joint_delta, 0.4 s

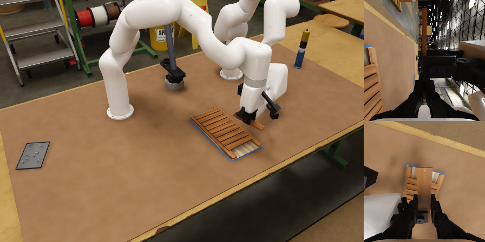R joints 45 29 -14 87 8 65 14, 562 7 178, 1 0 -100, 26 -97 0, 24. L joints 5 26 9 132 114 76 -71, 517 13 154, 26 -97 0, 0 0 100, 4. Camera 1214 -668 900, -67 39 -64, 51 86 -1

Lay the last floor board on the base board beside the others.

R500500500501500499500494 L500500500500500500500516
